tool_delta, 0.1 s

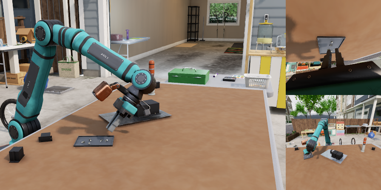R -128 418 1121, -59 77 -25, 38 0 -92, 14. Camera 475, 0 25 97, 100 0 0

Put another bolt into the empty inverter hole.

R501499506500496500500
